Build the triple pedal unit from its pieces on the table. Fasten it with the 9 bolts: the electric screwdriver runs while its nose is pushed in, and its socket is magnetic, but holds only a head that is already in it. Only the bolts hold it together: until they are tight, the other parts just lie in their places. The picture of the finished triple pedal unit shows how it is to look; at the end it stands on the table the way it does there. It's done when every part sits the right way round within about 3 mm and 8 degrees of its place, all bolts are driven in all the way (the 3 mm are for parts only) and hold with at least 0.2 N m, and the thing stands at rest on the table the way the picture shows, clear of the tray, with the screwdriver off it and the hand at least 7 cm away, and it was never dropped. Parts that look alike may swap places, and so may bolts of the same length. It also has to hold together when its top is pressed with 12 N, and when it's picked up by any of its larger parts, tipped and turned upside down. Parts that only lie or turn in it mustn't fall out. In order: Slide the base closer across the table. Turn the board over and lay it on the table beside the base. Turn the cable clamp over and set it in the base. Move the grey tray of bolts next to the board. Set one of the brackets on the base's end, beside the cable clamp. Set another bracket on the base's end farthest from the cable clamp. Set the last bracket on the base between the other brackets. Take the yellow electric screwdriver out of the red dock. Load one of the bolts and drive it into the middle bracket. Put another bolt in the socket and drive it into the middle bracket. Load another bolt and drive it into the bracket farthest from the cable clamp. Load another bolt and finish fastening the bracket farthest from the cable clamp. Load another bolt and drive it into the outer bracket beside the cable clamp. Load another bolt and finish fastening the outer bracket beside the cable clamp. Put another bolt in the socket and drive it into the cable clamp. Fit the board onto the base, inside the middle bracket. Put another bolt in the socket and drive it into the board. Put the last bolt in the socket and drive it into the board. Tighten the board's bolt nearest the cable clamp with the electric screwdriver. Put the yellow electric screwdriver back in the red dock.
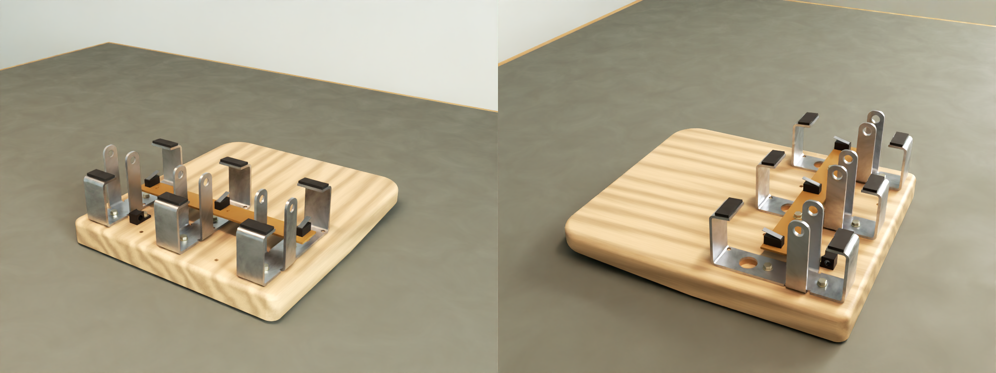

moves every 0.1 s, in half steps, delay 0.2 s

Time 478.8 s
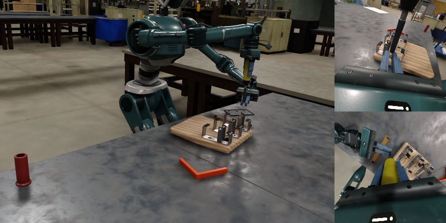C518 R607580632500600500525500403033e539535597 L606617631466523409406499535009e598591749

R472498458499500502500 L510508547507510464500
R460504441 L507516552509518446500
R448512426 L506520554512524434500
R442516417 L507524555515530429500
R438516415 L508526558515536429500
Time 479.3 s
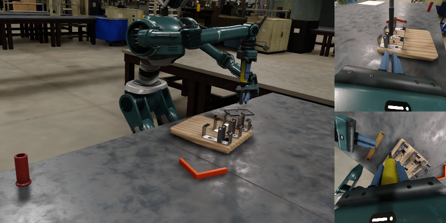C518 R600582622500600500525500403033e533536590 L609618642467539414415527545009e600585756

R438518415 L507526559516542432500e513454520
R439518413 L507524559519546434500
R439518413 L508522558520548436500
R439520413 L508524558519552441500
R443520415 L510522559521556445500
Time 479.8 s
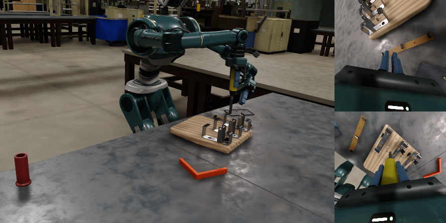C518 R583587598501600500525500403033e514539574 L611625657474571434468558575009e604573763

R444520416 L508522558524560449500
R448524421 L508522558527562455500
R455528433 L509520560527564458500
R467530455 L508518562528566464500
R480528475 L508518562531568467500
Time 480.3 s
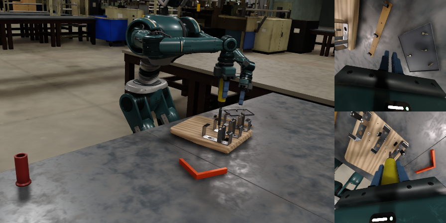C518 R570593578500600500525500403033e495543566 L613630671484590460532543584009e605567765

R492518490 L506518556532566473500
R497508498 L506520549530560479500
R500502500 L506524539523546486500
L501524527515532491500
L500518514508516495500
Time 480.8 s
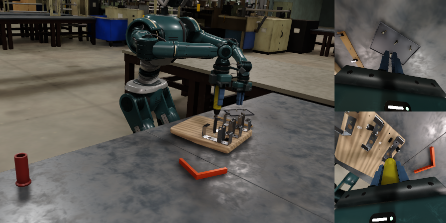C518 R565599571500600500525500403033e489545565 L615635686497600492584507554009e607564763

L500512504
hold
L500502500500500500500
hold
hold
